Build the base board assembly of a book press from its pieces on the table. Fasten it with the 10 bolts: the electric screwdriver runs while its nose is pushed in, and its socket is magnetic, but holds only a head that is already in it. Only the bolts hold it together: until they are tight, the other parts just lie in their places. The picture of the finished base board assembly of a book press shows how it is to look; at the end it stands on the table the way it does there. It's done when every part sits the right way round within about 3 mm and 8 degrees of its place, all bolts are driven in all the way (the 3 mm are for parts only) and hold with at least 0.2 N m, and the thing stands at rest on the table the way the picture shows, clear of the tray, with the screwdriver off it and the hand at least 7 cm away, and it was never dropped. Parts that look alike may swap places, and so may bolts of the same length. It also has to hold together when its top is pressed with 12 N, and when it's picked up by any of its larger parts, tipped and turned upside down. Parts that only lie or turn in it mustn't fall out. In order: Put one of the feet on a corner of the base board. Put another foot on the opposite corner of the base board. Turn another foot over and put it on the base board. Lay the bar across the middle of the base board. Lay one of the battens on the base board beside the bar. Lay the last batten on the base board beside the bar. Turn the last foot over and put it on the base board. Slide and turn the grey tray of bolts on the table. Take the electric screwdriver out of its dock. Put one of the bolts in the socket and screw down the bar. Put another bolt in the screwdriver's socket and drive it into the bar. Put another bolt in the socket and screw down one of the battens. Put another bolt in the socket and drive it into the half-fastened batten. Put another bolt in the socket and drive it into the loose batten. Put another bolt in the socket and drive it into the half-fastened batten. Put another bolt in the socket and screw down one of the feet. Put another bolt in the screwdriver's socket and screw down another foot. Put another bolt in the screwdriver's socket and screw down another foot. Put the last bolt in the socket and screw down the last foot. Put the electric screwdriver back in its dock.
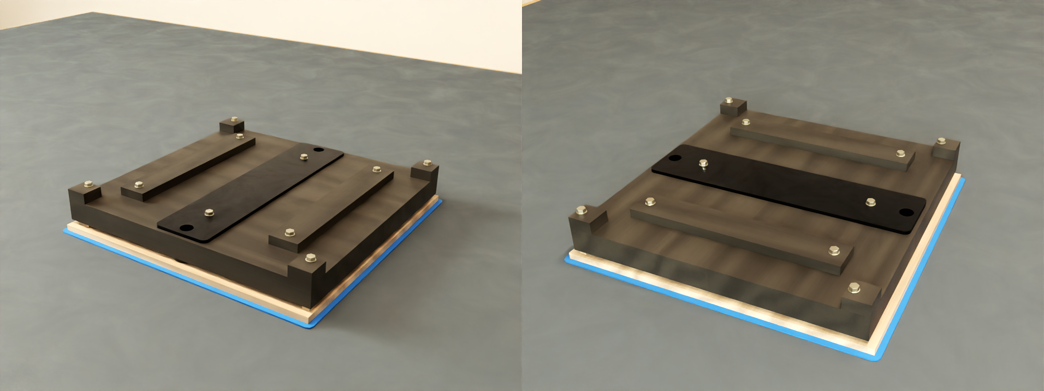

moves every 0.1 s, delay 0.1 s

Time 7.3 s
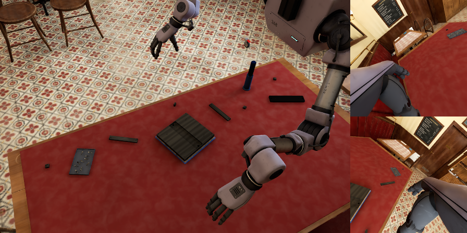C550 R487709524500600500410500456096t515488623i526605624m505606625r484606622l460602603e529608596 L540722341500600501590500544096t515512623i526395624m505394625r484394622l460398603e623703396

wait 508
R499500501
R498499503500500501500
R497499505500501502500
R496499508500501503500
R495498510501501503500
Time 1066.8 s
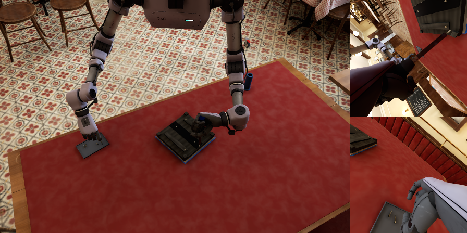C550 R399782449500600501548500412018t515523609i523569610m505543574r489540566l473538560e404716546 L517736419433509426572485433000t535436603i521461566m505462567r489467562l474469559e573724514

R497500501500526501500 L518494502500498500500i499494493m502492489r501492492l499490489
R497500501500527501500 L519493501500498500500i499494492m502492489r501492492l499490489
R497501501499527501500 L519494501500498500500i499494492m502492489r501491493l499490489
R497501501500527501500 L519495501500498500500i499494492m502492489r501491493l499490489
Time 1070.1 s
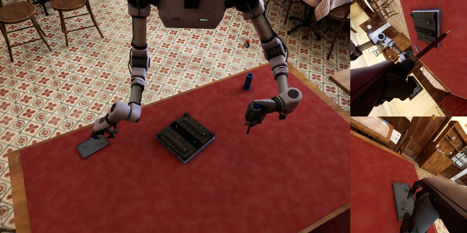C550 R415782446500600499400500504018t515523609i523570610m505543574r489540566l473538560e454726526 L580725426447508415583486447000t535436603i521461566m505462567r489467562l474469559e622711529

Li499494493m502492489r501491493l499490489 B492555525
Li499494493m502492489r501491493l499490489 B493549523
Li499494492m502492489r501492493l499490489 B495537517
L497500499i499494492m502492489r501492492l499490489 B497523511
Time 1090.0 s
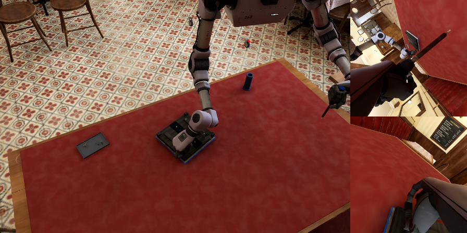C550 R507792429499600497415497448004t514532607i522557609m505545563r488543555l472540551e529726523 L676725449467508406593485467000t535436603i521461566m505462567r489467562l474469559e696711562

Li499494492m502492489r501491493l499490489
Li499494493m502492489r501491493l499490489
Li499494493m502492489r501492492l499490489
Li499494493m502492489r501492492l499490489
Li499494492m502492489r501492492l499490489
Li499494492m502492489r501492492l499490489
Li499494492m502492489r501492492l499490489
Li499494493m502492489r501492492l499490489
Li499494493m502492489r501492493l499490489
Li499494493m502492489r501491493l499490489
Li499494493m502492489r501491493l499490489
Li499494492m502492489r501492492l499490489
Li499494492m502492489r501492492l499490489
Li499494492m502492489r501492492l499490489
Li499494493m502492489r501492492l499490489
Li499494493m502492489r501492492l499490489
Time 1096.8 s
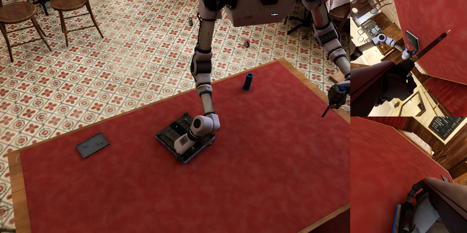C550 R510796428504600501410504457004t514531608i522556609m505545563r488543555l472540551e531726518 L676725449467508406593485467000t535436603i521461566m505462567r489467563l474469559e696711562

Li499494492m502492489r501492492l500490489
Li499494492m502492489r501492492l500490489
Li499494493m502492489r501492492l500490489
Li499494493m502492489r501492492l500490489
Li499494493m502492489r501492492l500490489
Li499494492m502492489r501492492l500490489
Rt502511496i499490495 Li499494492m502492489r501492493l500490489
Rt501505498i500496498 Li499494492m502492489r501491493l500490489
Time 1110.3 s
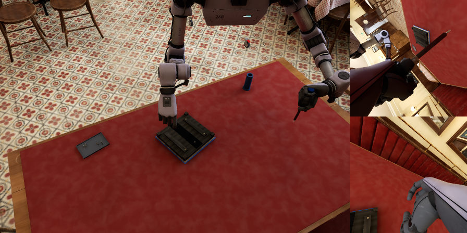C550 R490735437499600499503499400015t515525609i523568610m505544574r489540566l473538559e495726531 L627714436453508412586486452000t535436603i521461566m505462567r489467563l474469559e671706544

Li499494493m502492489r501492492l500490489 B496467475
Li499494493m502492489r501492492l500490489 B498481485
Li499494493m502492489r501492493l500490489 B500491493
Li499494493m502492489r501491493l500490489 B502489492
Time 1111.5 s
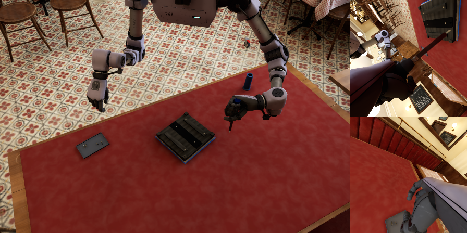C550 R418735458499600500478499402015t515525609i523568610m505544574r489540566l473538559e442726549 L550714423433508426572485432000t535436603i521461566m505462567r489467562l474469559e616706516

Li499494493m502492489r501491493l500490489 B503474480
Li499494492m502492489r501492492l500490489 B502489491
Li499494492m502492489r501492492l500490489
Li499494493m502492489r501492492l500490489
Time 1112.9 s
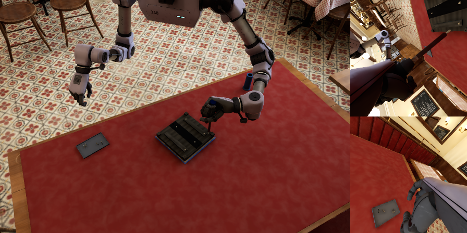C550 R396735467499600500471500404015t515525609i523568610m505544574r489540566l473538559e430726554 L525714422427508432567485427000t535436603i521461566m505462567r489467562l474469559e601706510

R500511500e500511500 L500510500i499494492m502492489r501492493l500490489e500511500
R500518500e500520499 L500518500i499494493m502492489r501491493l500490489e501519500
R500521500e499524499 L500520500i499494493m502492489r501491493l500490489e502523499
R500517500e499520499 L500517500i499494493m502492489r501492492l500490489e501518499
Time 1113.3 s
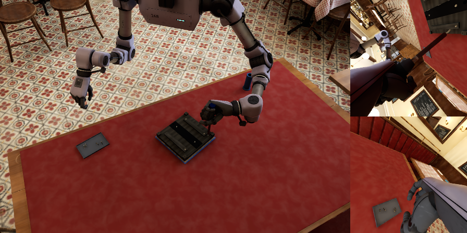C550 R396741467499600500471500404015t515525609i523568610m505544574r489540566l473538559e430730554 L525720422427508432567486427000t535436603i521461566m505462567r489467563l474469559e601711510

R500512500 L500511500i499494493m502492489r501492492l500490489
Li499494493m502492489r501492492l500490489
Li499494493m502492489r501492492l500490489
Li499494493m502492489r501492493l500490489
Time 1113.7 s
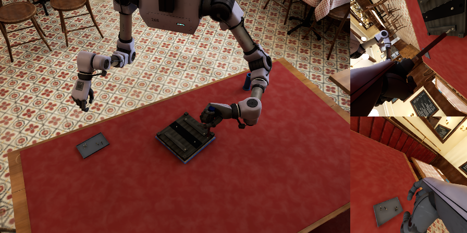C550 R396745467499600500471500404015t515525609i523568610m505544574r489540566l473538559e430735555 L525724422427508432567485427000t535436603i521461566m505462567r489467562l474469559e601716510

Li499494493m502492489r501492493l500490489
Li499494493m502492489r501491493l500490489
Li499494493m502492489r501492492l500490489
Li499494493m502492489r501492492l500490489
Li499494493m502492489r501492492l500490489
Li499494493m502492489r501492493l500490489
Li499494493m502492489r501492493l500490489
Li499494493m502492489r501492493l500490489
Li499494492m502492489r501492492l500490489
Li499494492m502492489r501492492l500490489
Li499494493m502492490r501492492l500490489
Li499494493m502492490r501491493l500490489
Li499494493m502492490r501491493l500490489
Li499494493m502492489r501492493l500490489
Li499494492m502492489r501492492l500490489
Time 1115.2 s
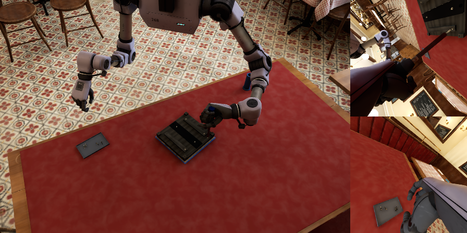C550 R396745467499600500471500404015t515525609i523568610m505544574r489540566l473538559e430735555 L525724422427508432567485427000t535436603i521461566m505462567r489467563l474469559e601716510

Li499494492m502492489r501492492l500490489
Li499494493m502492489r501492492l500490489
Li499494493m502492489r501492492l500490489
Li499494493m502492489r501492492l500490489
Li499494493m502492489r501492493l500490489
Li499494493m502492489r501492493l500490489
Li499494493m502492489r501492493l500490489
Li499494492m502492489r501492492l500490489
Li499494492m502492489r501492492l500490489
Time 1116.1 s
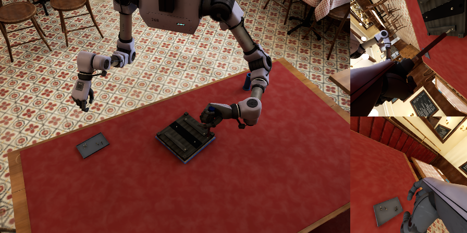C550 R396745467499600500471500404015t515525609i523568610m505544574r489540566l473538559e430735555 L525724422427508432567486427000t535436603i521461566m505462567r489467562l474469559e601716510

Li499494493m502492489r501492492l500490489
Li499494493m502492489r501492493l500490489
Li499494493m502492489r501492493l500490489
Li499494493m502492489r501492493l500490489
Li499494492m502492489r501492492l500490489
Li499494492m502492489r501492492l500490489
Li499494493m502492489r501492492l500490489
Li499494493m502492489r501492493l500490489
Li499494493m502492489r501492493l500490489
Li499494493m502492489r501492493l500490489
Li499494492m502492489r501492492l500490489
Li499494492m502492489r501492492l500490489
Li499494493m502492489r501492492l500490489
Li499494493m502492489r501492493l500490489
Li499494493m502492489r501491493l500490489
Li499494493m502492489r501491493l500490489
Li499494493m502492489r501492492l500490489
Li499494492m502492489r501492492l500490489
Li499494492m502492489r501492492l500490488
Li499494492m502492489r501492492l500490489
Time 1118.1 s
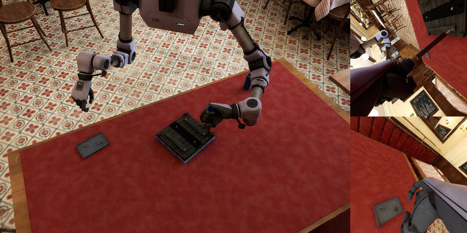C550 R396745467499600500471500404015t515525609i523568610m505544574r489540566l473538559e430735555 L525724422427508432567486427000t535436603i521461566m505462567r489467562l474469559e601716510

Li499494493m502492489r501492492l500490489
Li499494493m502492489r501492493l500490489
Li499494493m502492489r501492493l500490489
Li499494493m502492489r501492493l500490489
Li499494493m502492489r501492492l500490489
Li499494492m502492489r501492492l500490488
Li499494492m502492489r501492492l500490488
Li499494493m502492489r501492493l500490489
Li499494493m502492489r501491493l500490489
Li499494493m502492488r501491493l500490489
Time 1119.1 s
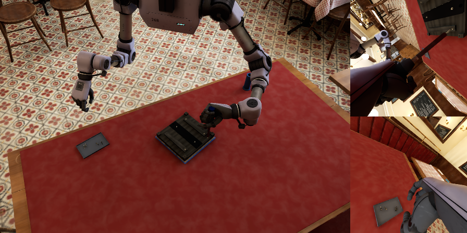C550 R396745467499600500471500404015t515525609i523568610m505544574r489540566l473538559e430735555 L525724422427508432567485427000t535436603i521461566m505462567r489467562l474469559e601716510

Li499494493m502492488r501492492l500490489
Li499494493m502492488r501492492l500490489
R500502498500497500500 L496501502i499494493m502492489r501492492l500490489
R501506497500493500500 L491504506500501500500i499494493m502492489r501492493l500490489
R501512495499488500500 L482507512500502500500i499494493m502492489r501492493l500490489
R502518493499482499500 L474509516501503500500i499494493m502492489r501492493l500490489
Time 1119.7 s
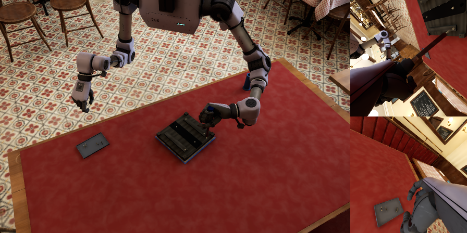C550 R396746466499600500476500403015t515525609i523568610m505544574r489540566l473538559e429735555 L523725423427508432566485427000t535436603i521461566m505462567r489467562l474469559e600717511

R503523490498476499500 L467512521501503500500i499494493m502492489r501492492l500490489
R503526487498473499500 L463514524500504500500i499494493m502492489r501492492l500490489
R503529487498470499500 L462516526500505499500i499494493m502492489r501492493l500490489
R503530487497469498500 L461515526500505499500i499494493m502492489r501491493l500490489
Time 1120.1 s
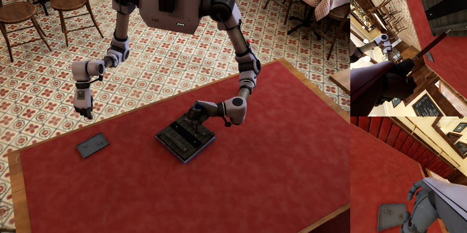C550 R397756462500600498509498400015t515525609i523568610m505544574r489540566l473538559e420734557 L509730432424507436563486424000t535436603i521461566m505462567r489467562l474469559e589725517

R503530486497469498500 L460515526501505500500i499494493m502492489r501491493l500490489
R503530486498469499500 L460515525501505500500i499494493m502492489r501492492l500490489
R503530485498469499500 L461515524501504500500i499494493m502492489r501492492l500490489
R503530485498468498500 L462515524500504499500i499494493m502492489r501492492l500490489
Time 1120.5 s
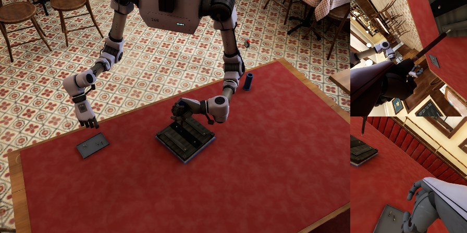C550 R398767457503600496547496412015t515525609i523568610m505544574r489540566l473538559e413731550 L494736442420507440559486420000t535436603i521461566m505462567r489467563l474469559e572732525

R502530486498469498500 L467515522500505499500i499494493m502492489r501492493l500490489
R503530486497471499500 L474514517501504500500i499494493m502492489r501491493l500490489
R504530489498478500500 L484516510501503500500i499494493m502492489r501491493l500490489
R502527495499489500500 L493518505i499494493m502492489r501492492l500490489
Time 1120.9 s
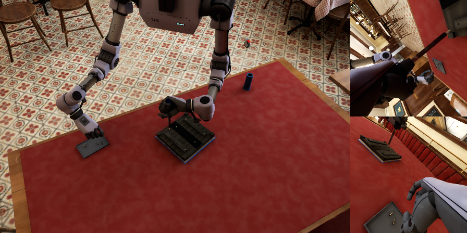C550 R399783450507600496585492447015t515525609i523568610m505544574r489540566l473538559e412727532 L477743453417507444554486417000t535436603i521461566m505462567r489467562l474469559e556735532

R501523499500496500500 L498518502i499494493m502492489r501492492l500490489
R500515501 L500515501i499494493m502492489r501492492l500490489
R500508500 L500510500i499494493m502492489r501492493l500490489
Li499494493m502492489r501492493l500490489
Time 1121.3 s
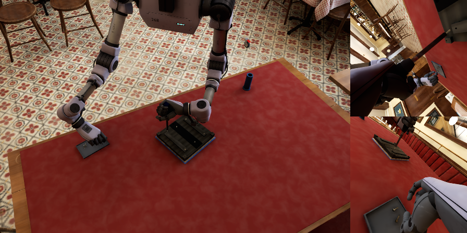C550 R400792449508600496590491456015t515525609i523568610m505544574r489540566l473538559e412724524 L476751454416507446553486417000t535436603i521461566m505462567r489467562l474469559e554735533

Li499494493m502492489r501491493l500490489
Li499494493m502492489r501492493l500490489
Li499494493m502492489r501492492l500490489
Li499494492m502492489r501492492l500490489
Li499494492m502492489r501492492l500490489
Li499494493m502492489r501492493l500490489
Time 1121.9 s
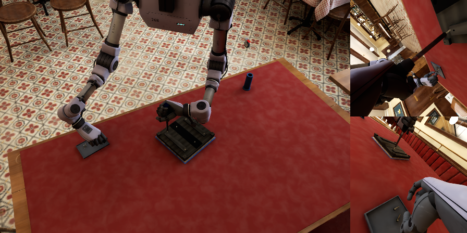C550 R400793449507600496590491456015t515525609i523568610m505544574r489540566l473538559e412724524 L475752454416507446553486416000t535436603i521461566m505462567r489467562l474469559e554735533

Li499494493m502492489r501491493l500490489
Li499494493m502492489r501491493l500490489
Li499494493m502492489r501492492l500490489
Li499494493m502492489r501492492l500490489
Li499494493m502492489r501492492l500490489
Li499494493m502492489r501492493l500490489
Li499494493m502492489r501491493l500490489
Li499494493m502492489r501491493l500490489
Li499494493m502492489r501492492l500490489
Li499494493m502492489r501492492l500490489
Li499494493m502492490r501492492l500490489
Li499494493m502492490r501492493l500490489
Li499494493m502492490r501491493l500490489
Li499494493m502492489r501491493l500490489
Li499494493m502492489r501492492l500490489
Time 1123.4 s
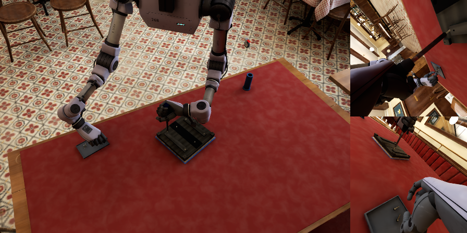C550 R400793449507600496590491456015t515525609i523568610m505544574r489540566l473538559e412724524 L475752454416507446553486416000t535436603i521461566m505462567r489467563l474469559e554735533

Li499494493m502492489r501492492l500490489
Li499494493m502492489r501492492l500490489
Li499494493m502492489r501492493l500490489
Li499494493m502492489r501492493l500490489
Li499494493m502492489r501492493l500490489
Li499494493m502492489r501492492l500490489
Li499494493m502492489r501492492l500490489
Li499494493m502492489r501492492l500490489
Li499494493m502492489r501492493l500490489
Li499494493m502492489r501491493l500490489
Li499494493m502492489r501491493l500490489
Li499494493m502492489r501492492l500490489
Li499494493m502492489r501492492l500490489
Li499494493m502492489r501492492l500490489
Li499494493m502492489r501492493l500490489
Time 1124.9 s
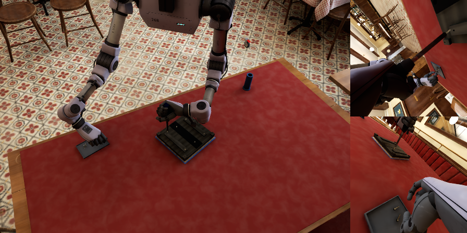C550 R400793449507600496590491456015t515525609i523568610m505544574r489540566l473538559e412724524 L475752454416507446553486416000t535436603i521461566m505462567r489467563l474469559e554735533

Li499494493m502492489r501492493l500490489
Li499494493m502492489r501492493l500490489
Li499494493m502492489r501492492l500490489
Li499494493m502492489r501492492l500490489
Li499494493m502492489r501492492l500490489
Li499494493m502492489r501492493l500490489
Li499494493m502492489r501491493l500490489
Li499494492m502492489r501491493l500490489
Li499494492m502492489r501492492l500490489
Li499494493m502492489r501492492l500490489
Li499494493m502492489r501492492l500490489
Li499494493m502492489r501492493l500490489
Li499494493m502492489r501492493l500490489
Li499494493m502492489r501492493l500490489
Li499494493m502492489r501492492l500490489
Li499494493m502492489r501492492l500490489
Li499494493m502492489r501492492l500490489
Li499494493m502492489r501491493l500490489
Li499494493m502492489r501491493l500490489
Li499494493m502492489r501492493l500490489
Li499494493m502492489r501492492l500490489
Li499494493m502492489r501492492l500490489
Li499494493m502492489r501492492l500490489
Li499494493m502492489r501492493l500490489
Li499494493m502492489r501492493l500490489
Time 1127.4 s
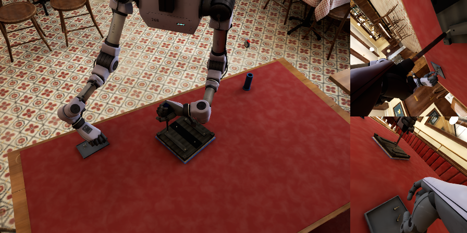C550 R400793449507600496590491456015t515525609i523568610m505544574r489540566l473538559e412724524 L475752454416507446553486416000t535436603i521461566m505462567r489467562l474469559e554735533

Li499494493m502492489r501492493l500490489
Li499494492m502492489r501492492l500490489
Li499494492m502492489r501492492l500490489
Li499494493m502492489r501492493l500490489
Li499494493m502492489r501491493l500490489
L500500499i499494493m502492489r501491493l500490489
L499501498i499494493m502492489r501492492l500490489
L499501497i499494493m502492489r501492492l500490489
L498501497i499494493m502492489r501492492l500490489
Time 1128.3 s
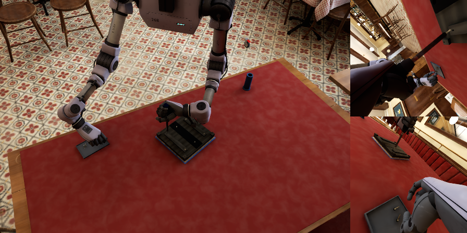C550 R400793449507600496590491456015t515525609i523568610m505544574r489540566l473538559e412724524 L475752454416507446553486416000t535436603i521461566m505462567r489467563l474469559e553735533

L498502497i499494493m502492489r501492493l500490489
L499502499i499494493m502492489r501492493l500490489
L500502500i499494493m502492489r501492493l500490489
R500500500500499500500 L500502500i499494493m502492489r501492492l500490489
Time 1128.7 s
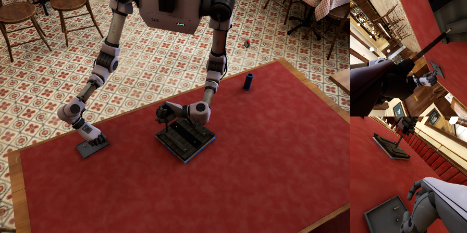C550 R400793449507600496590491456015t515525609i523568610m505544574r489540566l473538559e412724524 L475753453416507446553486416000t535436603i521461566m505462567r489467562l474469559e553736531

L500502500i499494493m502492489r501492492l500490489
Li499494493m502492489r501492492l500490489
L500501500i499494493m502492489r501491493l500490489
L500502500i499494493m502492489r501491493l500490489
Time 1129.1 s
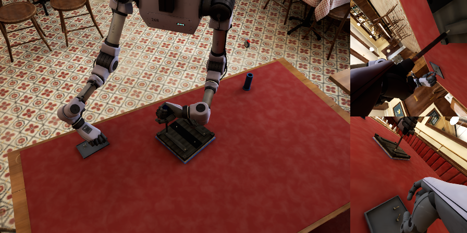C550 R400793449507600496590491457015t515525609i523568610m505544574r489540566l473538559e412724524 L475754453416507446553486416000t535436603i521461566m505462567r489467562l474469559e553736531

L500503500i499494493m502492489r501492493l500490489
L500503500i499494493m502492489r501492492l500490489
L500503500i499494493m502492489r501492492l500490489
Li499494493m502492489r501492492l500490490
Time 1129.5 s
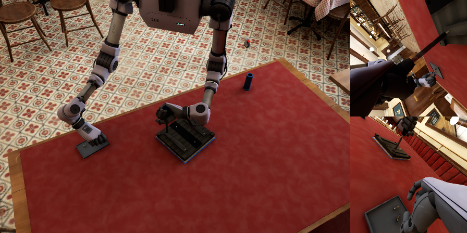C550 R400793449507600496590491457015t515525609i523568610m505544574r489540566l473538559e412724524 L475755453416507446553486416000t535436603i521461566m505462567r489467563l474469559e552736531

Li499494493m502492489r501492493l500490490
Li499494493m502492488r501492493l500490489
Li499494492m502492488r501492492l500490489
Li499494492m502492488r501492492l500490489
Li499494493m502492489r501492492l500490489
Li499494493m502492489r501492493l500490489
Li499494493m502492489r501492493l500490489
L500502500i499494493m502492489r501492493l500490489
L500504500i499494493m502492489r501492492l500490489
